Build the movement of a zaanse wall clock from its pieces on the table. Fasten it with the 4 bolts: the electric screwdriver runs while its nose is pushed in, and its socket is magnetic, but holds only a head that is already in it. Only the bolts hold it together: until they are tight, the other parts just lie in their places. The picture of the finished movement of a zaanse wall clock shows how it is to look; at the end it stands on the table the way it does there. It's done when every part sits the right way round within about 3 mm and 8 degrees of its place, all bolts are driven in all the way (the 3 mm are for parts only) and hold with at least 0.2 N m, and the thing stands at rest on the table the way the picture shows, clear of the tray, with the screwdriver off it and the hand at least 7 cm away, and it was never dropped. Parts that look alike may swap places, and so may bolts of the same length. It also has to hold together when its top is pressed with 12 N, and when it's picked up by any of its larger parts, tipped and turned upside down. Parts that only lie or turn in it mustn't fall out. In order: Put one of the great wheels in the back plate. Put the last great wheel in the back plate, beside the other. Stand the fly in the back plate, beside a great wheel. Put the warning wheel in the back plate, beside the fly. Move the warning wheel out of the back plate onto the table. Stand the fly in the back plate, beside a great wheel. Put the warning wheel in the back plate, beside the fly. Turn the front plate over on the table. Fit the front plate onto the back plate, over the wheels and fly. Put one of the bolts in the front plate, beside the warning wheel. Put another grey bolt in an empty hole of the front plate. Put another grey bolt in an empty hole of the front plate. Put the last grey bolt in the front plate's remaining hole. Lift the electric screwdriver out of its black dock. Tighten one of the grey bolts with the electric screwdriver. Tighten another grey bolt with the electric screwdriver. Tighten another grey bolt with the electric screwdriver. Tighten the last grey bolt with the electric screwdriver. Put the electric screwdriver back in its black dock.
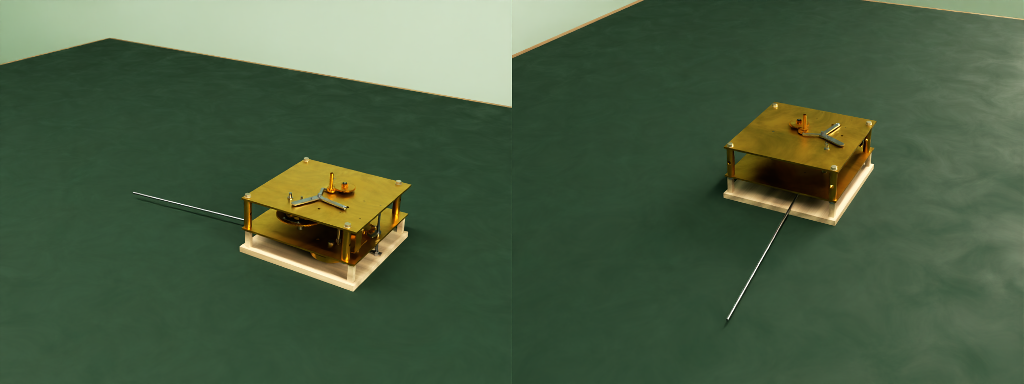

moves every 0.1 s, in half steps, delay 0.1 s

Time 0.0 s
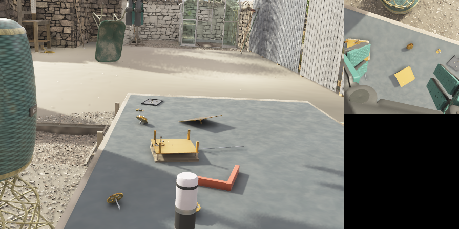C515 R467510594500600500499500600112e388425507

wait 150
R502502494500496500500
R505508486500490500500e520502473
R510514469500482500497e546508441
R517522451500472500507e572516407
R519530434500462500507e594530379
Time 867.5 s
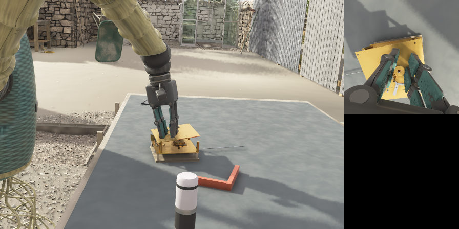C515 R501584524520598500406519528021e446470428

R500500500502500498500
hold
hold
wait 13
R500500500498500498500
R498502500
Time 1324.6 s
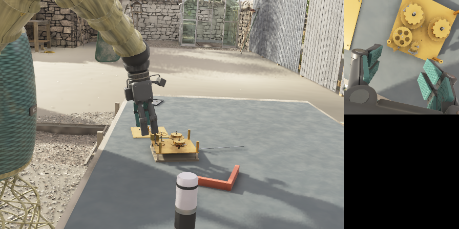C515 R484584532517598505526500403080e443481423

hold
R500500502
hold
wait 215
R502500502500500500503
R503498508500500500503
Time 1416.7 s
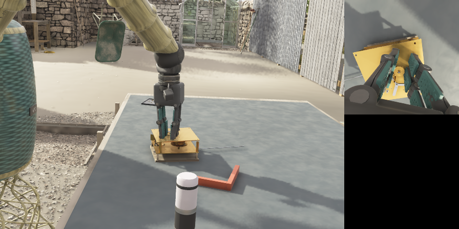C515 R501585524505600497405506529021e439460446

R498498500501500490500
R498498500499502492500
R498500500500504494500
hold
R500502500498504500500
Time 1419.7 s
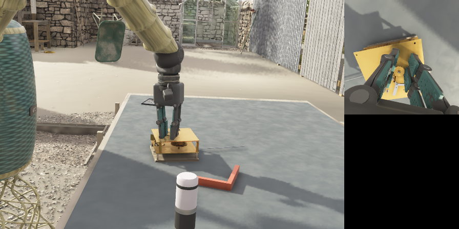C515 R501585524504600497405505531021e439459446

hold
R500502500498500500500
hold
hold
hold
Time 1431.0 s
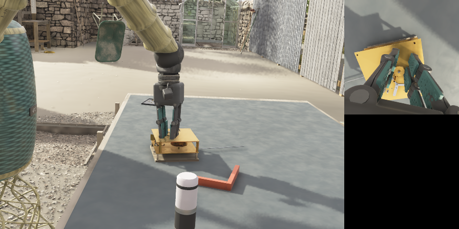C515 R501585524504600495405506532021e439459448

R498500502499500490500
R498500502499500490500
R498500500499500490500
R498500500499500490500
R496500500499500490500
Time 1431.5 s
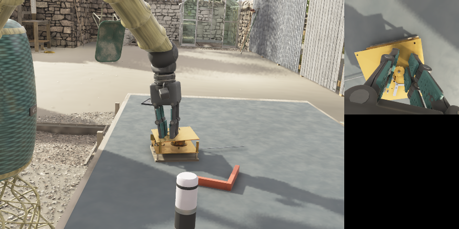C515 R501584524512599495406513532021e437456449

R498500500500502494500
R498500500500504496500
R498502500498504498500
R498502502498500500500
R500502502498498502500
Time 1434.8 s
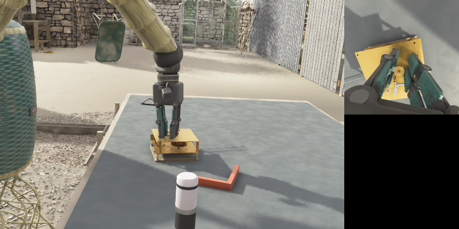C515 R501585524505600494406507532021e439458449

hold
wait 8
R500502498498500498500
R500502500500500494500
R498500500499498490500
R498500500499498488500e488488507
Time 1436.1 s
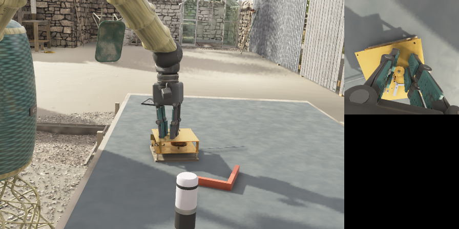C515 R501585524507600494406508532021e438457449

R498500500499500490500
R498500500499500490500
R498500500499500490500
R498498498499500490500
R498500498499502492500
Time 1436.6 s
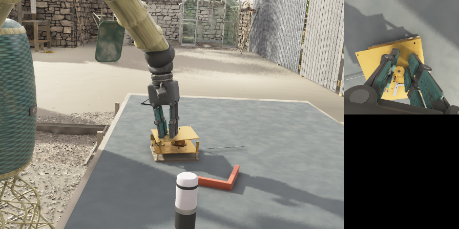C515 R501584524516599495407517532021e435454450

hold
hold
hold
R500500500
hold
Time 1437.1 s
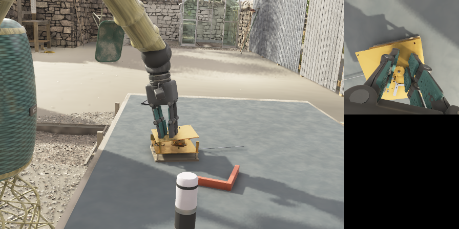C515 R500584524519598496408519533021e433453450

hold
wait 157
R500500500498502498500
hold
R500502502498502500500
hold
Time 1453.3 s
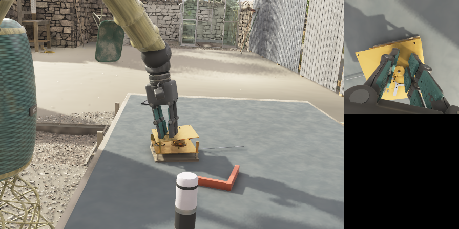C515 R500584524519598496408519534021e433453451

R500500502498500498500
R500500502498498496500
hold
hold
hold
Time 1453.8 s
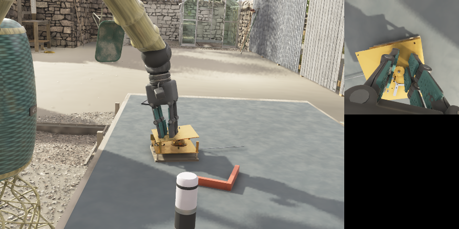C515 R500584524519598495407519533021e433453451

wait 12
R500500500
R500498500
R500494500
R500490502
R500488502
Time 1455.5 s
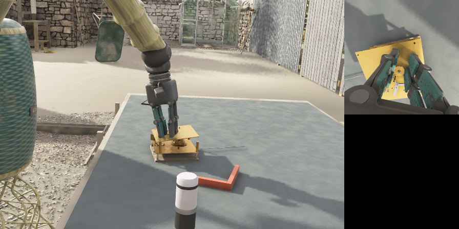C515 R500583524519598494408520533021e433452452

R500488500
R500488500
hold
hold
R500498500
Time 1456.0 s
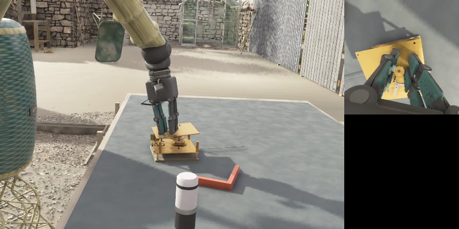C515 R500581524519598494408520533021e432451451

hold
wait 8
R498496504
R497496508
R495496518500500502500
R494494530500500504500
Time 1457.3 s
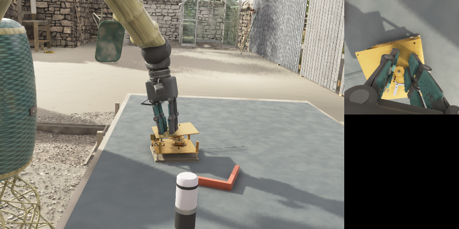C515 R500581525519598494408520533021e432451452

R493492541500500504500e513504519
R489490547500500504500
R488490551500500506500
R488490553500500506500
R488490555500500506500
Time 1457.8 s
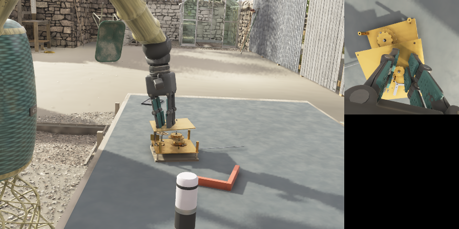C515 R498579536515599494407516533021e435451459

R488490555500500506500e518504531
R490488551
R491490545502500504500
R491492537502500504500
R496496524
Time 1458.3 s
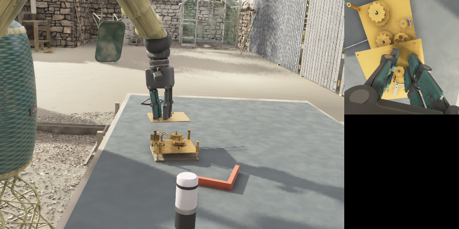C515 R495577551509599494406510533021e440451469

R497496514500500502500
hold
R500498502
hold
hold
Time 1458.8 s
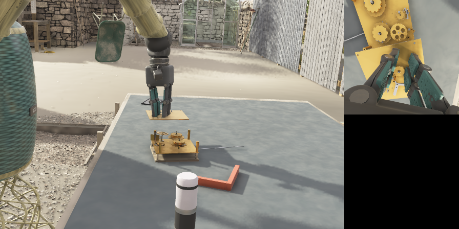C515 R494577554508600494406509533021e440452471

hold
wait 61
R500494500
R500488500
R500482500
R500476502
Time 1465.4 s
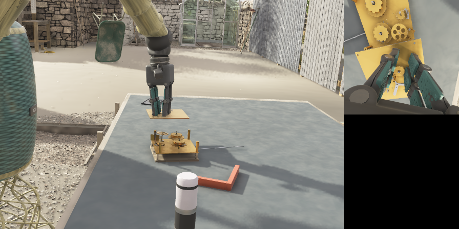C515 R494575554508600494406509533021e440451470

R500472500
R500474500e493498486
R498478500
R500486500
R500494502
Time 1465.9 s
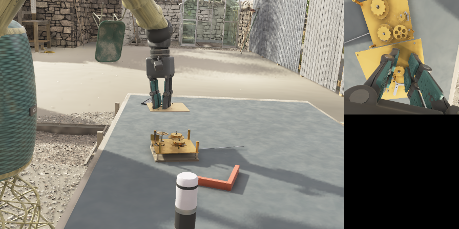C515 R494569554508600494406509533021e438450468

hold
hold
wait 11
R496502504
R491508511
R484520523
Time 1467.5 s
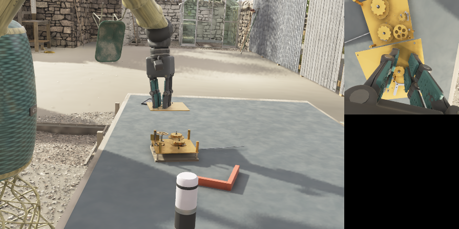C515 R494569554508600494406509533021e438450468

R477530536
R469542546
R462552555e518506561
R460556557
R464554555
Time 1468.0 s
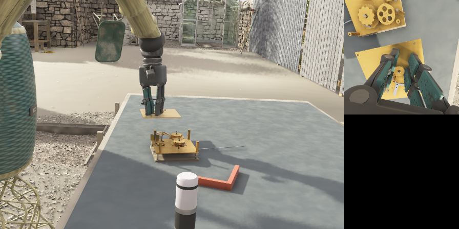C515 R487580565508599493406509533021e441451481

R471550544
R478548530
R487542517e516514531
R494532506
R500524502
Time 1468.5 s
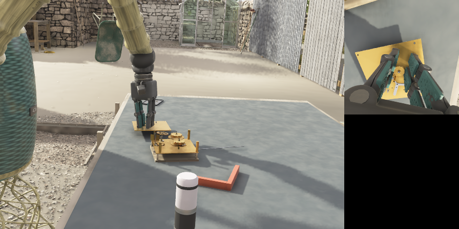C515 R480594575508599494406509533021e445454497

R500516502
R500508500
hold
hold
hold
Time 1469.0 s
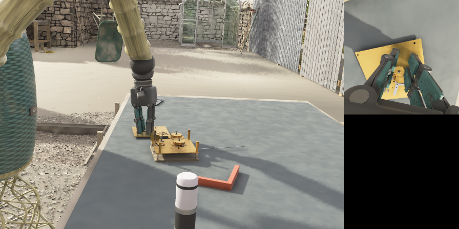C515 R480599575508600494406509533021e447455499

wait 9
R498498502
R498500502
hold
R500500500
R500500500
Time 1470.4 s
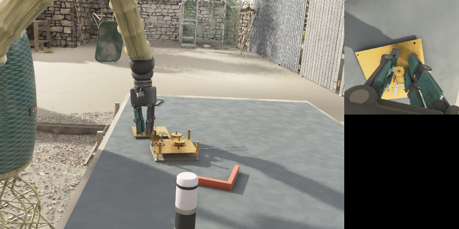C515 R480599575508600494406509533021e447455500

R500500500
R500500500
R500500500
R498502500
hold
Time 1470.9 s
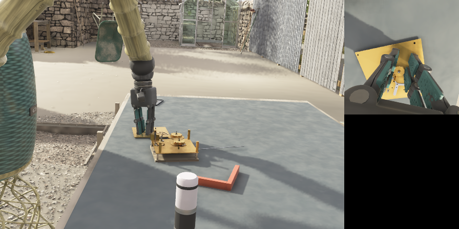C515 R480599575508600494406509533021e447456500

R500498500
hold
hold
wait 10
R498500502500500500515
R498500502500500498509
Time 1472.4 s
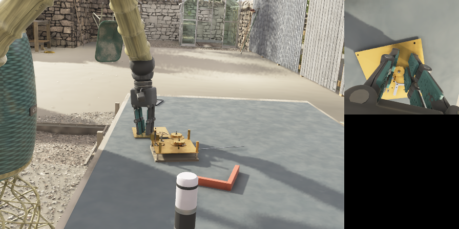C515 R480599575508600494406509533021e447456500

hold
hold
hold
hold
hold
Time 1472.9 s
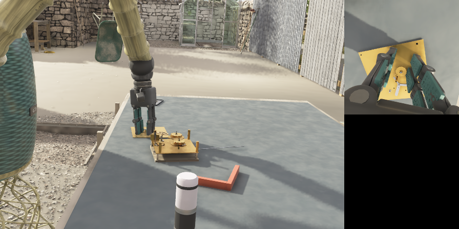C515 R480599575508599494406510533030e447455500

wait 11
R500498500
R500494500
R500484500
R500472500
R500462500
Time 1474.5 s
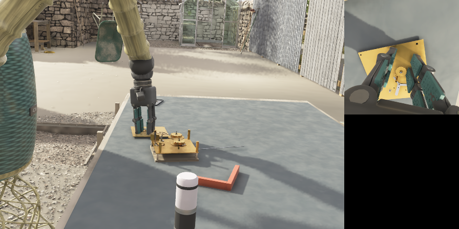C515 R480598575508599494406510533031e446455500

R500456500
R500458500
R500468500
R500482500
hold
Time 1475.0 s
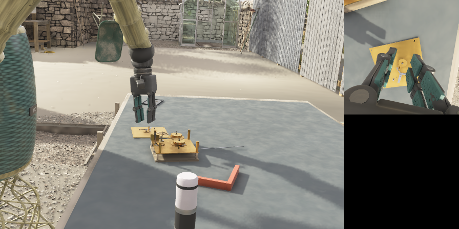C515 R480588575509599494406510533030e442451495

hold
hold
hold
hold
hold
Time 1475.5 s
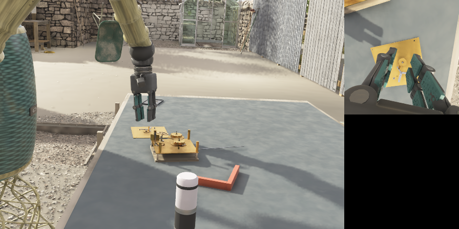C515 R480587575508599494406510533030e442450494

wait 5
R498498500
R500492500
R500484500e501500484
R500476500
R500472500
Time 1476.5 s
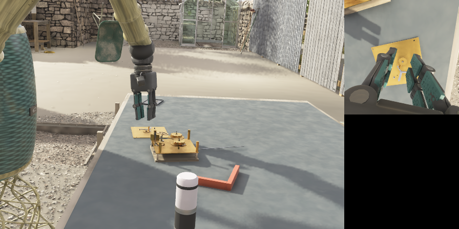C515 R480585575509599494406510533030e442450493

R500474502
R500480502
R500490500
hold
hold
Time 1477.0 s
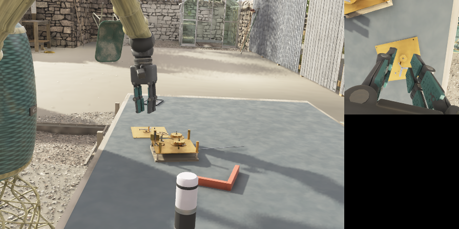C515 R480579575508599494406510533030e440449490

hold
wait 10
R500498500500498500505
R502498496500492502500
R501498488500484502500
R503500480500472500500
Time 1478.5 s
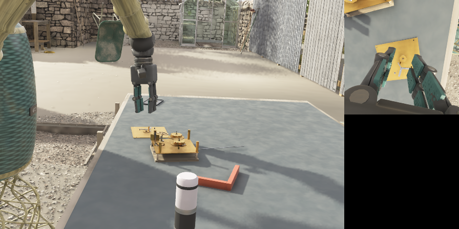C515 R480579575508600494405509528036e440449489

R502498474498462500506
R502498466498452500500
R503498462498444500504e519526428
R503496462498440500500
R503496462496440500505
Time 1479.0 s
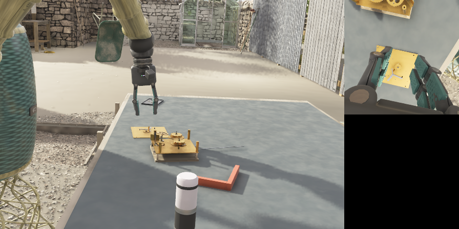C515 R481579566510599497402509485046e444454475

R503496462496440498500
R503496462496440498504e509532429
R503496460496442498500
R503498460496442500505
R501496460496440498500
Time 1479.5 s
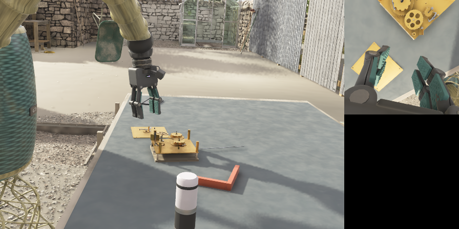C515 R482578555512599500426509433060e446462455

R503496460496440496504e497532436
R503498460494442496500
R503500460494442496505e496534440
R503496462494440496500
R503496460494442496504
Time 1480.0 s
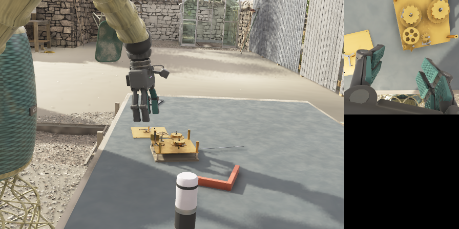C515 R483577543514599503475506403071e445470438

R503500460494444496500e490534443
R503502462494444496500
R504508468496452496503
R502516476496464496500
R501524486496478498500
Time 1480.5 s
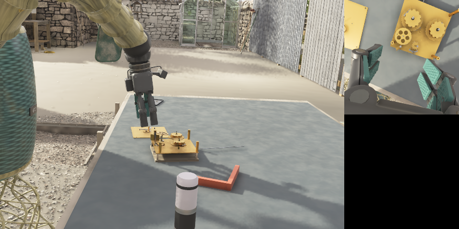C515 R484578533516599506525502403079e442479423

R499526492498488500500
R500522498e508514495
R500516500
hold
hold
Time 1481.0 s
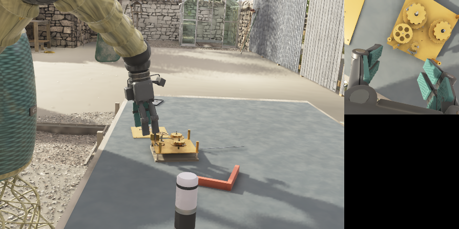C515 R484584531516599506533500406079e443483421

hold
R500500500
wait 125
R502500504
R507500510500500500496
R511500517
R518498525498500502492
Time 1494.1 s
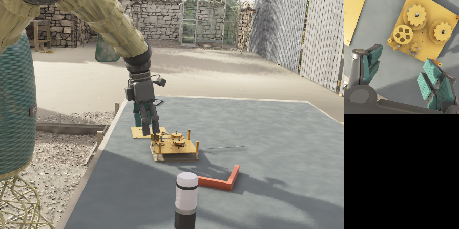C515 R484584532516599506533500406079e444483422

R522498532
R529498538500500502495
R529498540500500502500e531506538
R529500540498500502497
R529502538498500502500
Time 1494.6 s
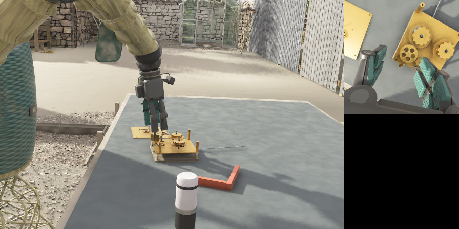C515 R491583541513599505533500406065e451482431

R527502534500500502500
R520502527
R513504519
R509504511500500500500
R504504504500500500503
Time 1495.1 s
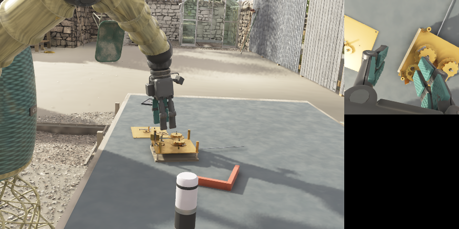C515 R497584549512599504533500406061e457483441

R500502500500500500503
R498500500500500500495
hold
hold
hold
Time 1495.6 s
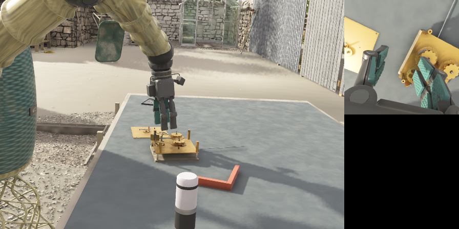C515 R498585550511599504533500406059e457483441

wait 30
R500502500
hold
hold
hold
hold
hold
hold
hold
hold
hold
hold
hold
hold
hold
R500502500
hold
hold
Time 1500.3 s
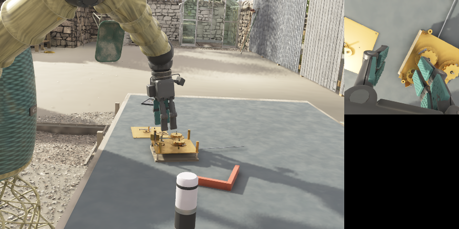C515 R498585550511599504533500406060e457483441

R500500502
hold
hold
hold
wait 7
R500502500
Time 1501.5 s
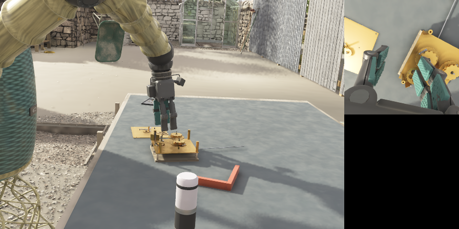C515 R498585550511599504533500406060e458483442

hold
hold
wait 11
R500502500
R500502498
hold
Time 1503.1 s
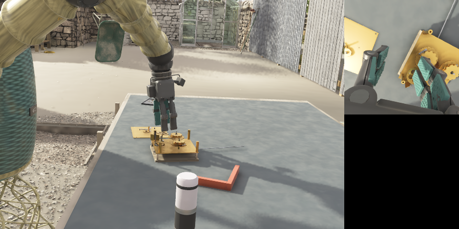C515 R498585550511599503533500406060e458483442

R500502496500502500500
hold
hold
hold
hold
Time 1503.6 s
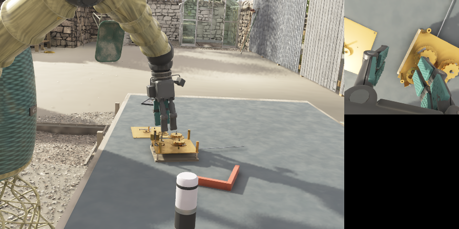C515 R498586549511599503532499405060e457483441

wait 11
R500502500502502500500
R500502500500504502500
hold
hold
hold
